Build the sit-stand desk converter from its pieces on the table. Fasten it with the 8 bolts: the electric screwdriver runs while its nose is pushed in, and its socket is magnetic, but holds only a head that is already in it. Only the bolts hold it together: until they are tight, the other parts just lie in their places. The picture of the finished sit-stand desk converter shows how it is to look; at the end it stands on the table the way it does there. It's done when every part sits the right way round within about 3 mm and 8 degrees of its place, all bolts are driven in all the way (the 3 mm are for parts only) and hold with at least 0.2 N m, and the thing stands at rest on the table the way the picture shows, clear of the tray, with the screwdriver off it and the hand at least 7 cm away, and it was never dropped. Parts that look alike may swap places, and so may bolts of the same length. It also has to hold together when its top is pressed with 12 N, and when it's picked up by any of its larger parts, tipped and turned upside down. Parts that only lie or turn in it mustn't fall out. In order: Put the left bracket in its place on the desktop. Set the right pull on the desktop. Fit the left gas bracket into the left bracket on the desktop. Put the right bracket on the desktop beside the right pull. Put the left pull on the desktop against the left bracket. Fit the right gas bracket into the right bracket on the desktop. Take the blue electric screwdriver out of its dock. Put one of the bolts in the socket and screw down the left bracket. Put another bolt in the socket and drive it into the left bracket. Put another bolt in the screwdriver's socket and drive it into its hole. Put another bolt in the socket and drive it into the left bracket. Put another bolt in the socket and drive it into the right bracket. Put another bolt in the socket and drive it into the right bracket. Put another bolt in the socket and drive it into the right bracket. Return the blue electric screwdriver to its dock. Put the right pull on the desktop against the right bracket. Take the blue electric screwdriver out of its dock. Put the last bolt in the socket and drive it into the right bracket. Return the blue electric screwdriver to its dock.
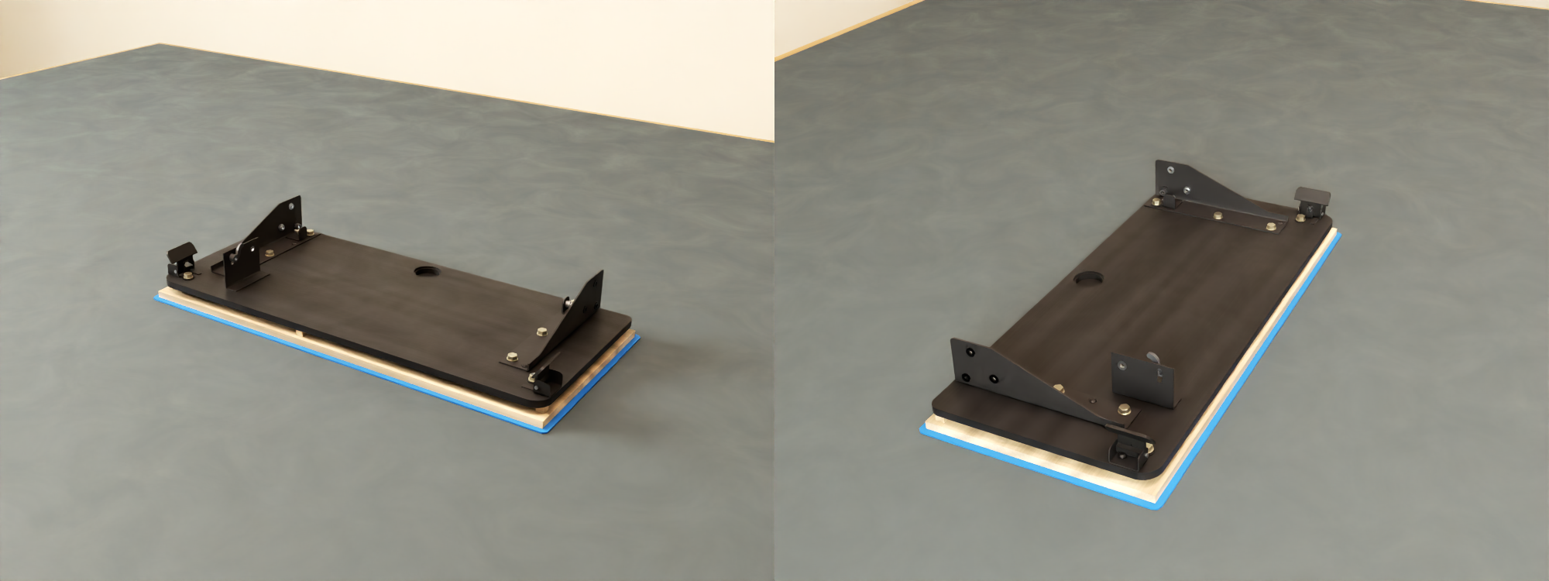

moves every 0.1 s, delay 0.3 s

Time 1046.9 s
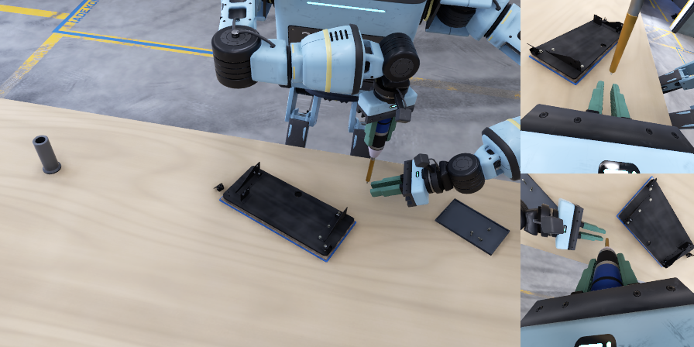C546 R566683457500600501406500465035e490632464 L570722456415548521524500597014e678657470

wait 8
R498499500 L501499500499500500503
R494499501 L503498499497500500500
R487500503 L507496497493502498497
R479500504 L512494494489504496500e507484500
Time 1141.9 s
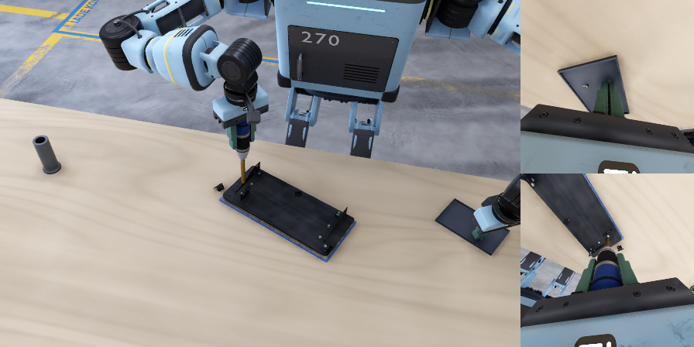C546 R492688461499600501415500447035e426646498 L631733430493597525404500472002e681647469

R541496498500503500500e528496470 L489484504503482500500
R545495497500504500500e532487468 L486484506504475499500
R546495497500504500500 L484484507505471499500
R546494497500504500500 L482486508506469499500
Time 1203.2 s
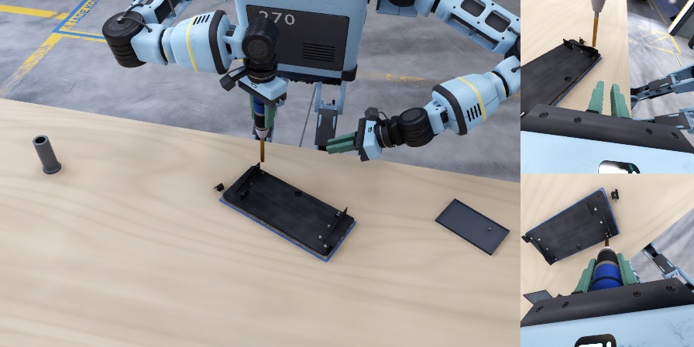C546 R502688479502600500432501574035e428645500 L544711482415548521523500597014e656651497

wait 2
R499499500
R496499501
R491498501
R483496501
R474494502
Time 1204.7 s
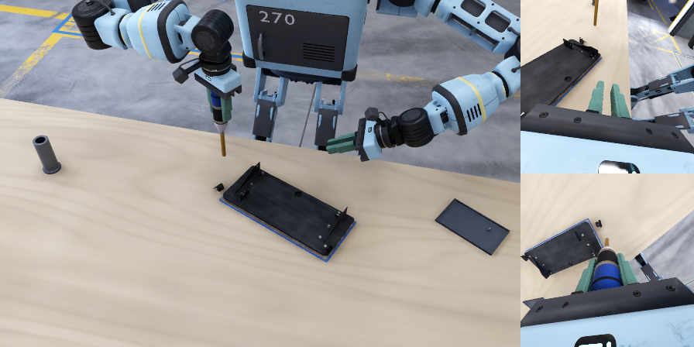C546 R475684481502600500432501574035e406642516 L544711482415548521523500597014e656651497

R451494502e480490534
R450494503
R450494503
R451494502
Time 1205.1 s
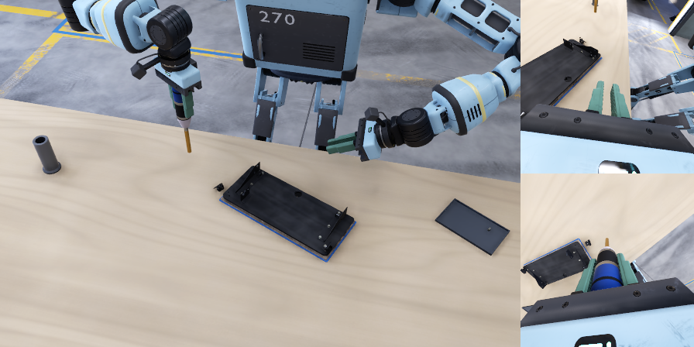C546 R453682482502600500432501573035e394640532 L544711482415548521523500597014e656651497

R451493502501500501500
R451492502
R452492502
R452493503
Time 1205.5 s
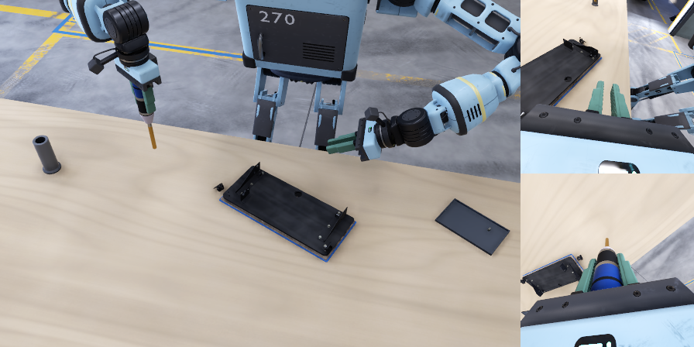C546 R431680483502600500432501573035e387637547 L544711482415548521523500597014e656651497

R451493504
R451493504
R451494503
R452495503
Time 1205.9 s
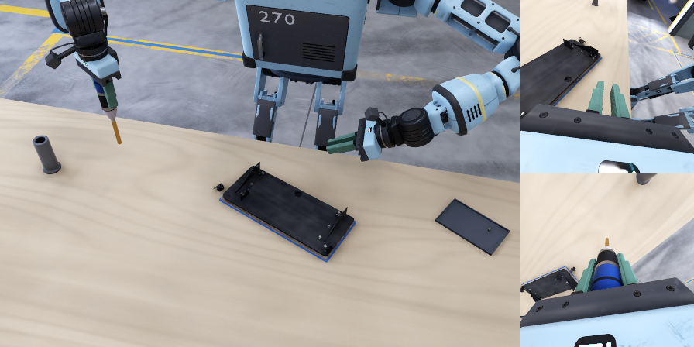C546 R407677485502600501432500573035e384634558 L544711482415548521523500597014e656651497

R452494503e499494505
R451494503
R455495502
R461497502
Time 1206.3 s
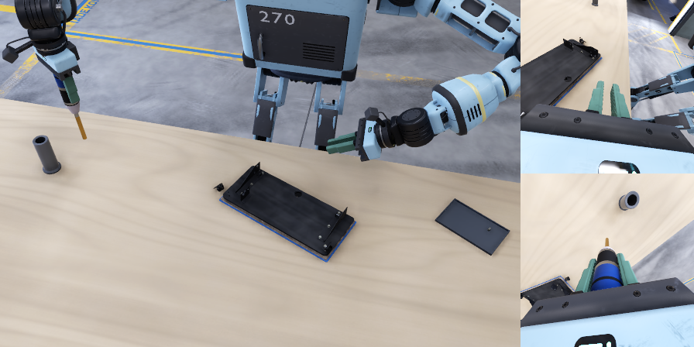C546 R388675486502600501432500573035e384634561 L544711482415548521523500597014e656651497

R469499501
R478500501
R488501500
R495502499
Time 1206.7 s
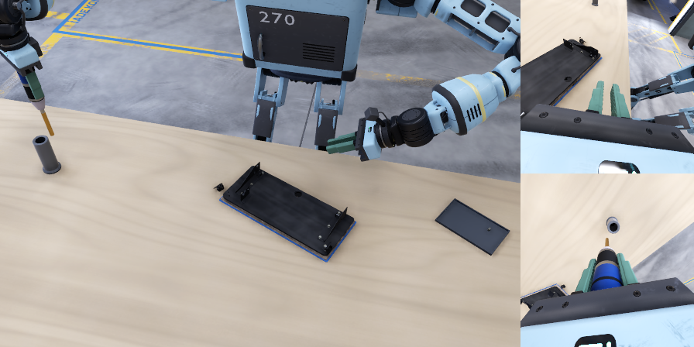C546 R368673488502600501432500573035e384632561 L544711482415548521523500597014e656651497

hold
R500500500
hold
hold
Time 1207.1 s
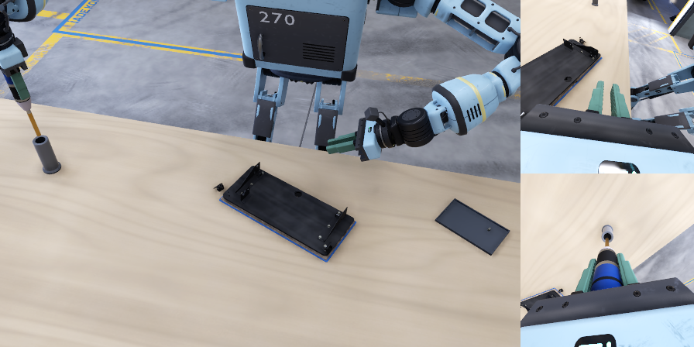C546 R361674488501600501432500573035e384632559 L544711482415548521523500597014e656651497

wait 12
R500499500
R499500500
R499502500
R500503501
R500504501
R500504501
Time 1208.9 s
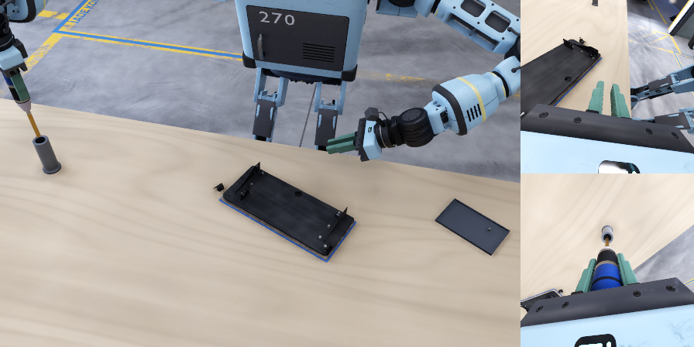C546 R361675488501600501432500573035e384632559 L544711482415548521523500597014e656651497

R500504500
R500504500
R500505500
R500505500
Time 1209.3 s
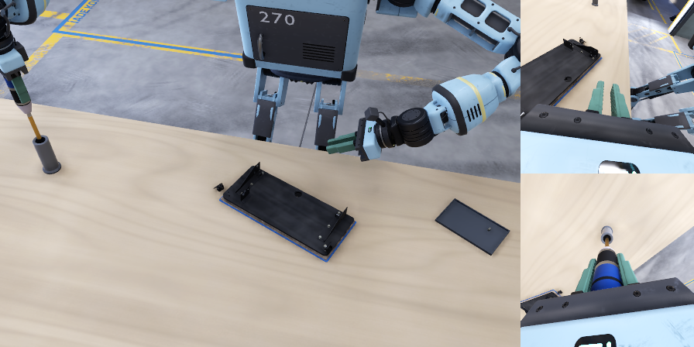C546 R360677488501600501432500573035e384633560 L544711482415548521523500597014e656651497

R500504500
R500503500
R500502500
R500501500
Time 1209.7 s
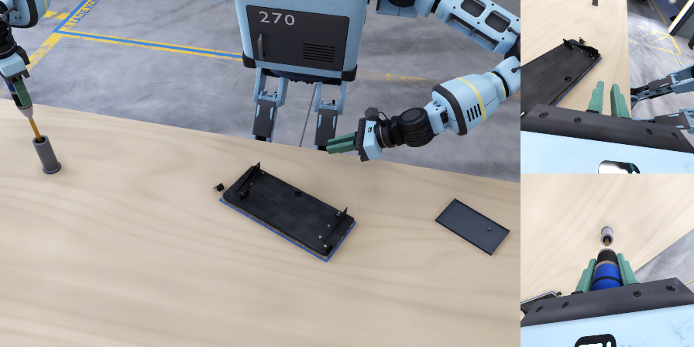C546 R360679488501600501432500573035e384634560 L544711482415548521523500597014e656651497

hold
hold
hold
hold
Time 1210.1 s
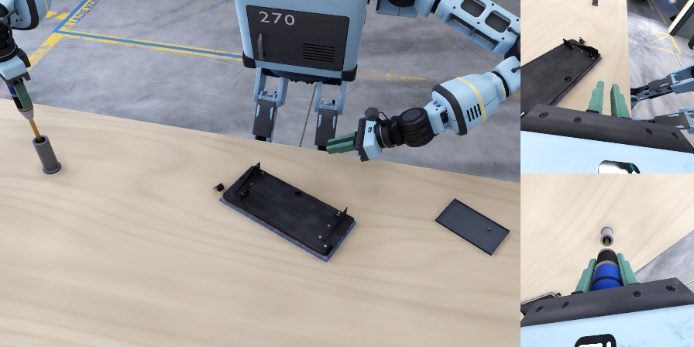C546 R360681488501600501432500573035e384634560 L544711482415548521523500597014e656651497

hold
R500500500
R500503500
R500508500
R500512501
R500517501
R500521501
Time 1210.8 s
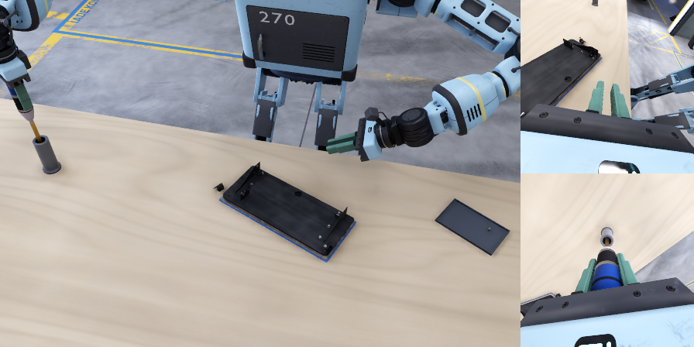C546 R360682488501600501432500573035e384634560 L544711482415548521523500597014e656651497

R500521500
R500520500
R501518500
R500515500
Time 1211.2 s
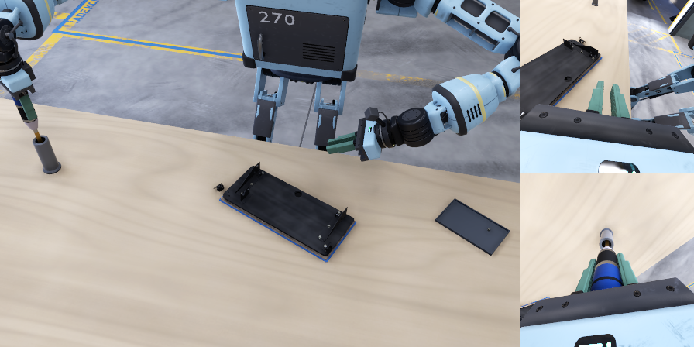C546 R360691488501600501432500573035e384636561 L544711482415548521523500597014e656651497

R500511500
R499507500
R500504500
R501502500
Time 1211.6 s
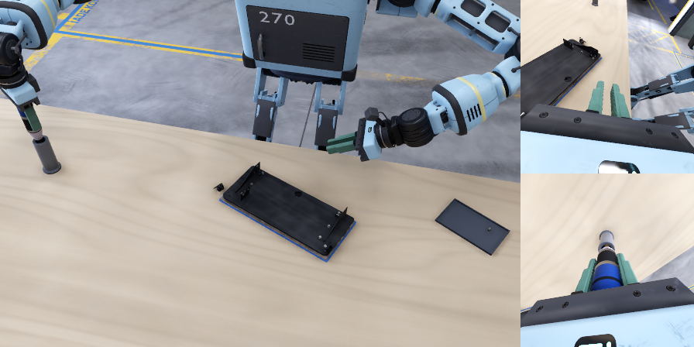C546 R360699488501600501432500573035e384639560 L544711482415548521523500597014e656651497

hold
R500499500
hold
hold
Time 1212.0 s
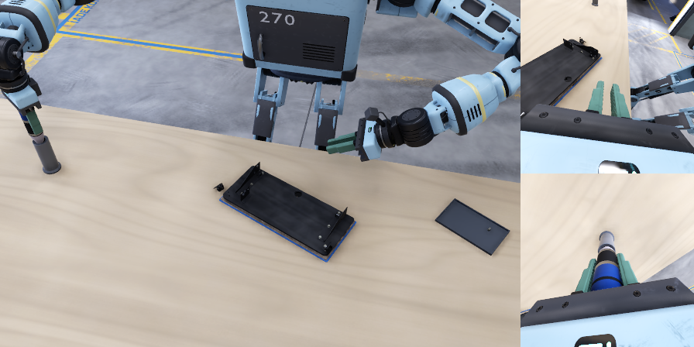C546 R360701488501600501432500573035e384639560 L544711482415548521523500597014e656651497

hold
hold
R500500500
hold
R500501500
R499501500
R500499500
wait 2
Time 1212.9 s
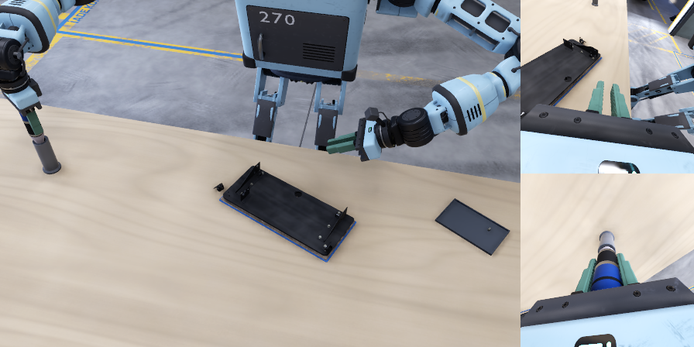C546 R360701488501600501432500573035e384639560 L545711482415548521523500597014e656651497

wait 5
R499500500500500500525
hold
hold
hold
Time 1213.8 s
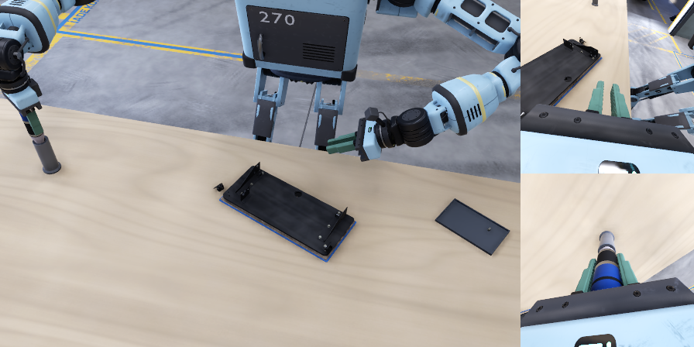C546 R360701488501600501432500573035e384639560 L544711482415548521523500597014e656651497

R500499499
R500497500
R500494500
R500489500
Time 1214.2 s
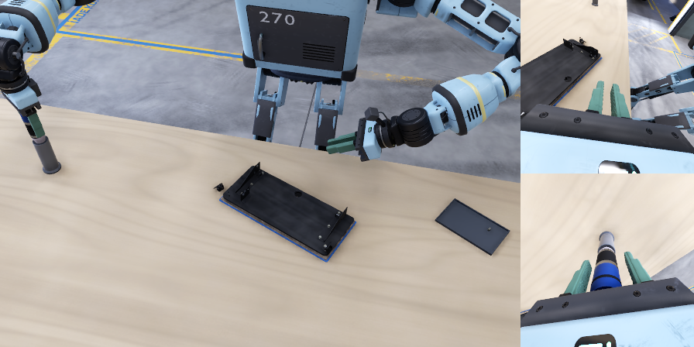C546 R360701488501600501432500573060e385640560 L544711482415548521523500597014e656651497

R500483500
R500476500
R500470500
R500465501
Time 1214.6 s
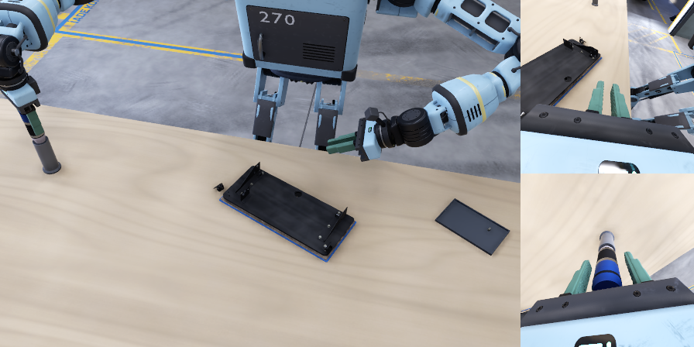C546 R360698488501600501432500573060e384639560 L544711482415548521523500597014e656651497

R500465502
R500468501
R500475500
R500484499
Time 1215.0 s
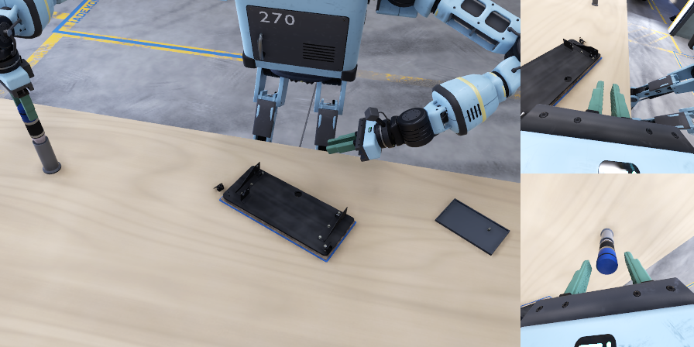C546 R360684488501600501432500574060e384635560 L544711482415548521523500597014e656651497

R500491499
R500496500
hold
hold
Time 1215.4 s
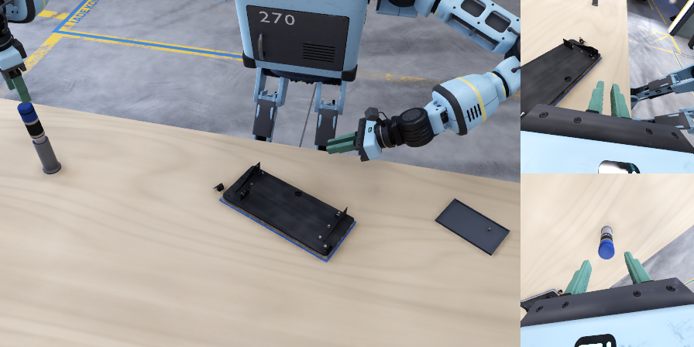C546 R360674488501600501432500573060e384633559 L545711482415548521523500597014e656651497

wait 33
L499500500500500500530
L495501499499501498500
L490503498497501496500
L482504496495502493500
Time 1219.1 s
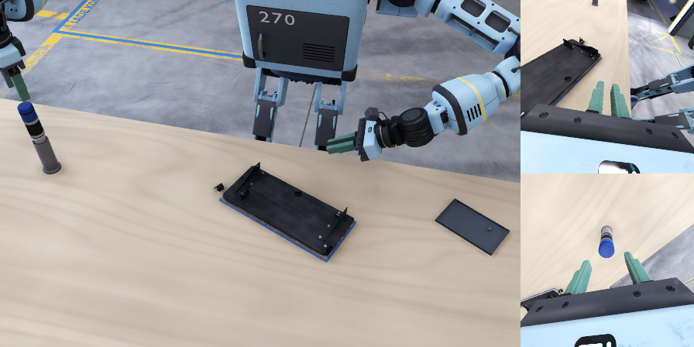C546 R360673488501600501432500573060e384633559 L544711482415548521523500597014e656651497

L474505494493503490500
L467506492491504488500
L462508491490505485500
L459509491490506483500
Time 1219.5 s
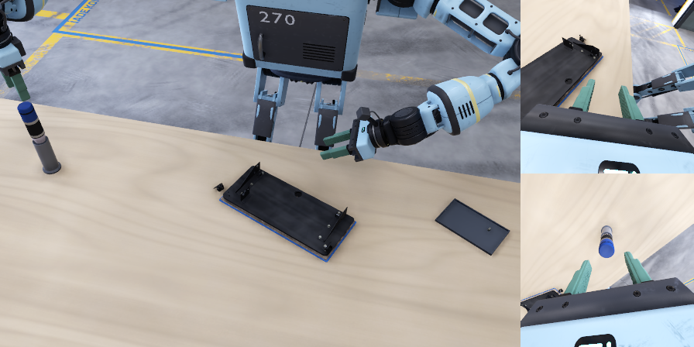C546 R360673488501600501432500573060e384633559 L540712481418554520525502597044e652651492

L457508491490506483500
L458507491490507483500e433491467
L459505491490507482500
L459505491490508482500
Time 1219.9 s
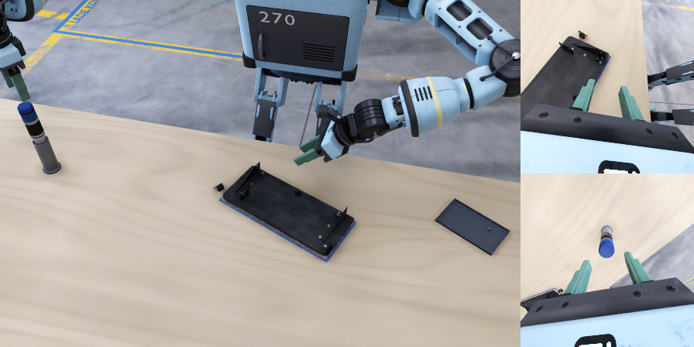C546 R360673488501600501432500573060e384633559 L524715478433572517535510593044e631647473

L458504490491508482500
L459504491492508482500e425488497
L460504492493509483500
L462506492494509484500
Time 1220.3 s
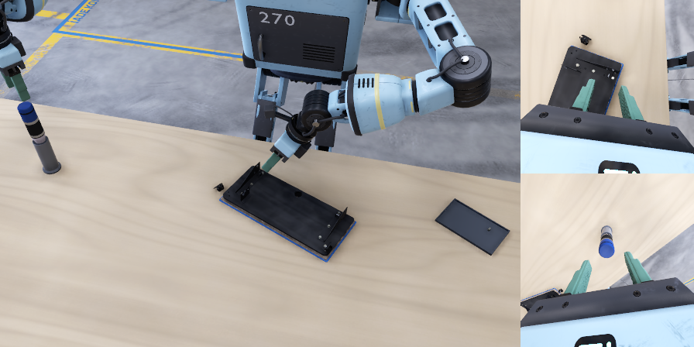C546 R360673488501600501432500573060e384633559 L505718474457589511548512587044e601642461

L465508493495508485500
L471508494495506487500
L478507496496504490500
L486506497498503494500
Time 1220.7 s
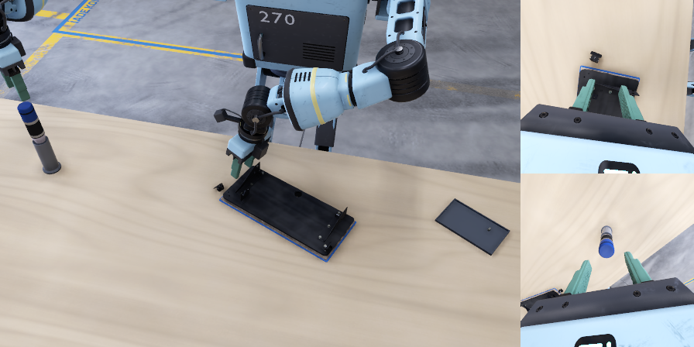C546 R360673488501600501432500573060e384633559 L485721470486599505563505577044e562640465

L492504498499502497500
hold
L499500500
hold
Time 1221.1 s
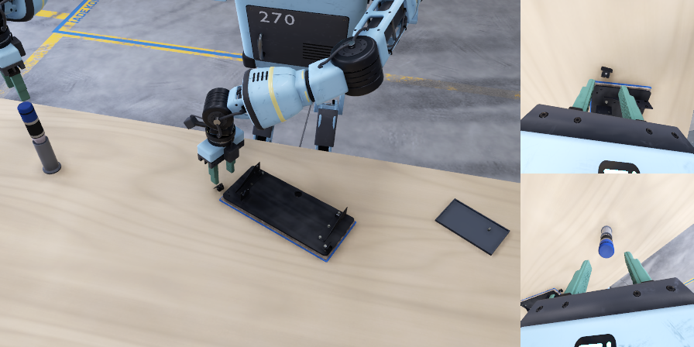C546 R360673488501600501432500573060e384633559 L477724468500600501568499573044e549643471

hold
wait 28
L500500500500500500494
L500502499
L500504499500501500500
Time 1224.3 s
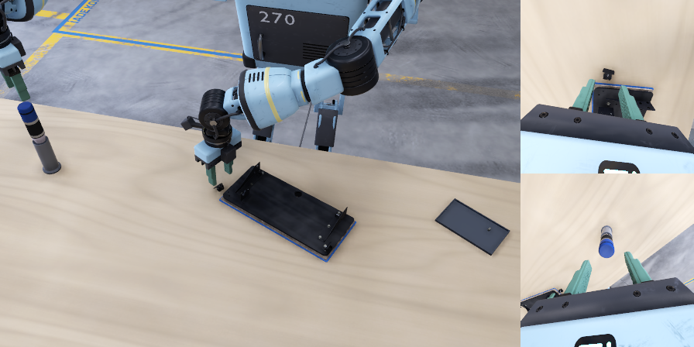C546 R360673488501600501432500573060e384633559 L476724468500600501569500573044e549643471

L500508500e498501501
L501511499500501500500
L501513498500501500500
L501515499500501500503
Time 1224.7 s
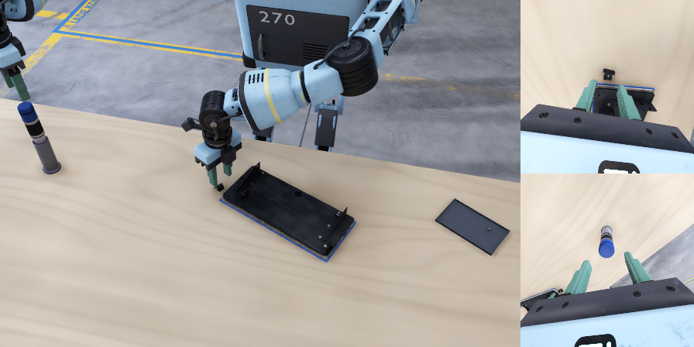C546 R360673488501600501432500573060e384633559 L476726468500600501569500572038e548643472

L500514500
L500511500
L500507500500501501495
L500505501
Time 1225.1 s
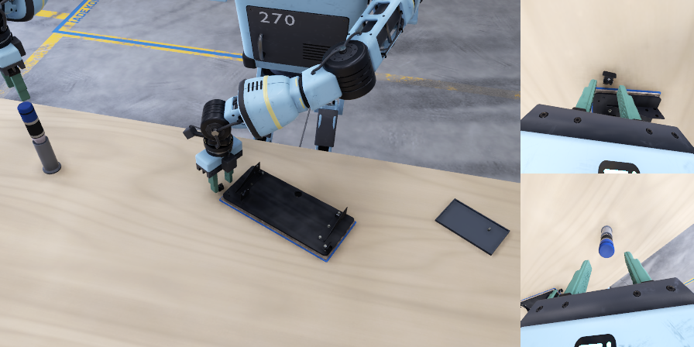C546 R360673488501600501432500573060e384633559 L476731467500600501570499571041e548646472

L501503500500500500500
L500501500
hold
hold
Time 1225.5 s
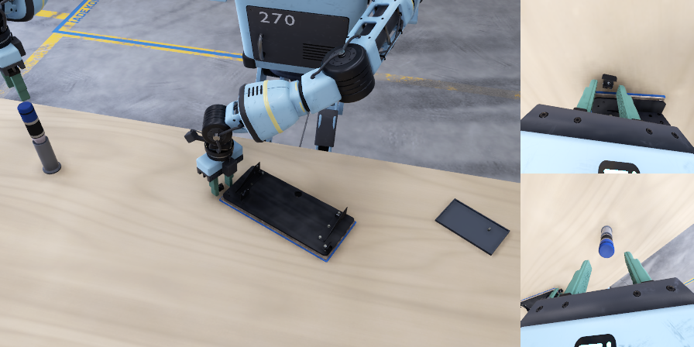C546 R360673488501600501432500573060e384633559 L476734467499600501571500571036e547649473

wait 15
L500500500500500500496
hold
L500500500500500500496
hold
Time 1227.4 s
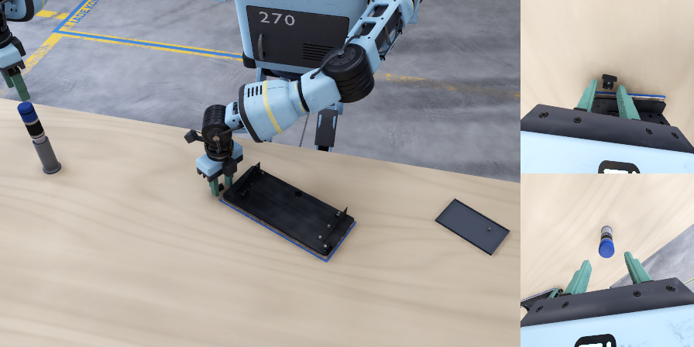C546 R360673488501600501432500573060e384633559 L476734467499600501571500571036e547649473

L500500500500500500496
hold
L500500500500500500496
hold
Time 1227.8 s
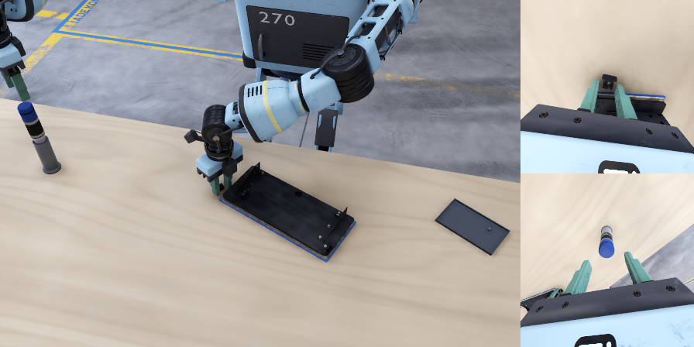C546 R360673488501600501432500573060e384633559 L476734467499600501571500571026e547649473

L500500500500500500496
hold
L500500500500500500496
hold
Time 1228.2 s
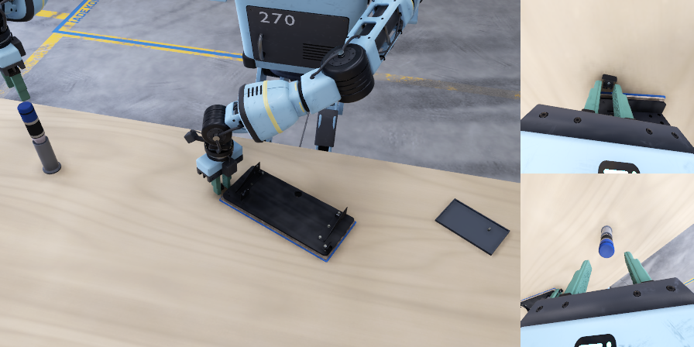C546 R360673488501600501432500573060e384633559 L476734467499600501571500571018e547649473

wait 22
R500500500500500500490
R504501500500501499500 L500498500
R509502500501502498500 L500495500
R517503499501504497500 L500490500
R525504499501506495500 L501486500500499501500
R534506500501509493500 L505481502502496503500
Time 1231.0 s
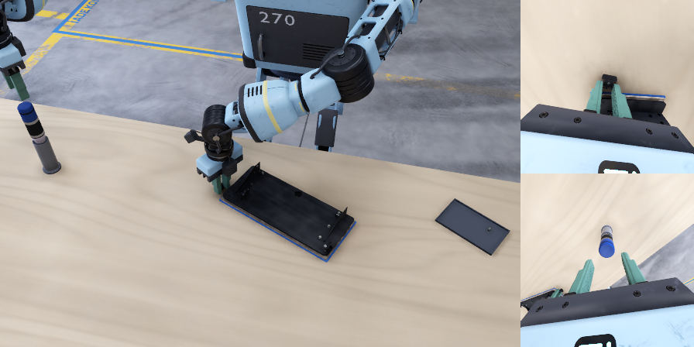C546 R361674488502600501433501574050e384633559 L476734467499600501571500571018e547648473

R541508499502511492500 L510478505505494506500e525485485
R546509498503512491500 L516479508509490510500
R549509498503512490500 L521482509512486514500
R550510498503512489500 L526487512516484516500
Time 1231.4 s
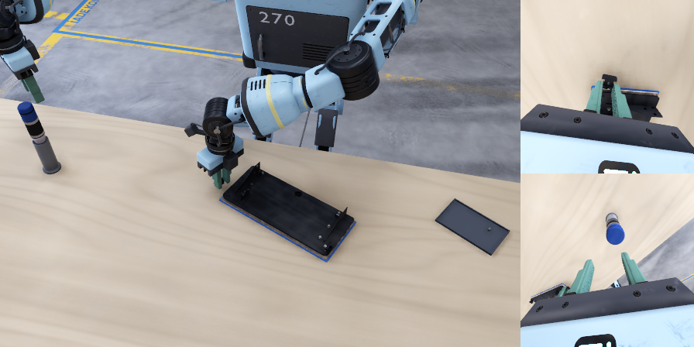C546 R371676488509600502440504580050e384634560 L477728468497600502569501573018e551645470

R550509497504513489500e500502499 L530489515518482517500
R550510497505513490500 L531492516520482517500e571517496
R550510497505512490500 L531493516522483517500
R550511498505511490500 L532492515523484515500
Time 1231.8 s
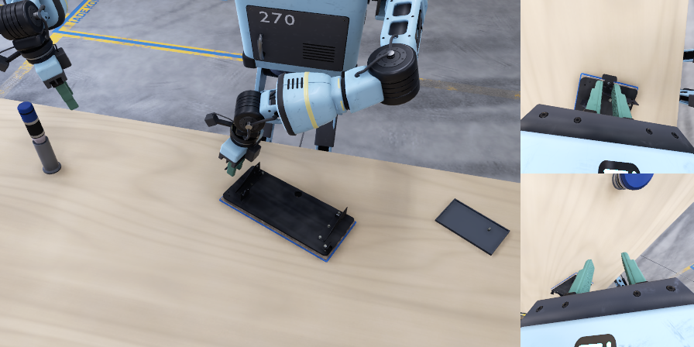C546 R395680487526597504459508591050e384636561 L488719473473594518550498586018e580645461

R549510499506512490500 L533491514523485514500
R548509499506512490500 L528491512521488512500
R548509497506511490500 L523492509518491510500
R549510496507511490500 L516494506513494507500
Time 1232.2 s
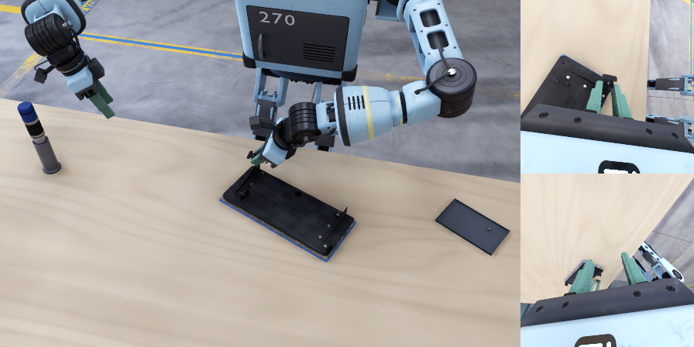C546 R417685486540591505477504597050e385639559 L502715479445576536529477593018e610654466

R550510496508511490500 L510496503508496504500
R549509496508510490500e505510485 L504498502
R549509496508510490500
R548508496509510490500 L500500500500500500500
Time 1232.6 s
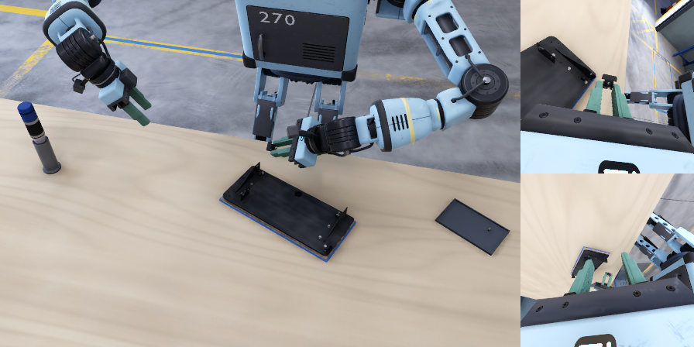C546 R439689484554584506495496600050e386644554 L511712483431558543521459589018e623661473

R548508497509510490500
R548508497509509491500
R547508497509509491500
R546508498509508491500e512514483
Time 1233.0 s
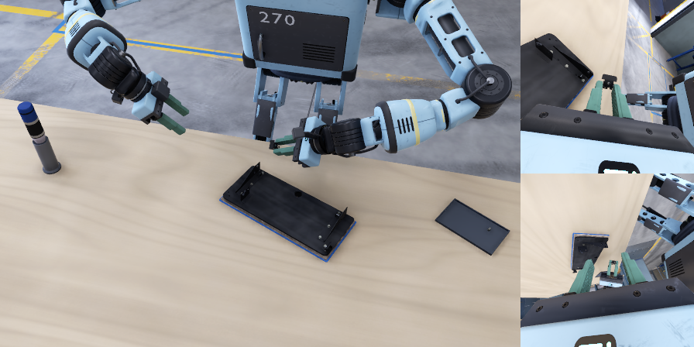C546 R458692483566575507507484598050e388648548 L512712483430557544521458588018e623661473

R544508499509507492500
R539508499507506493500
R533510500506504495500
R527511500504503497500
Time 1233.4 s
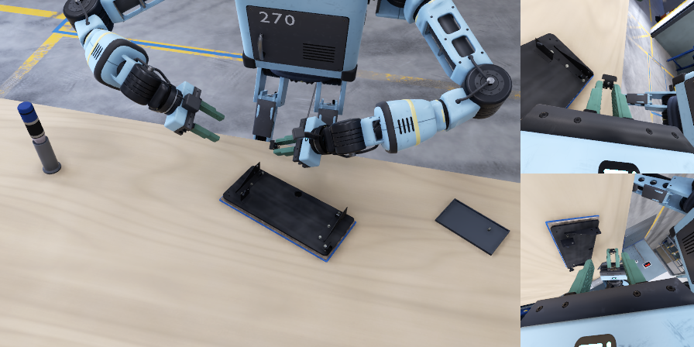C546 R479696482576564508517468593050e393655541 L512712483430557544521458588018e623661473

R522512500502502498500 L500500500
R517511501
R513508501
R509505501
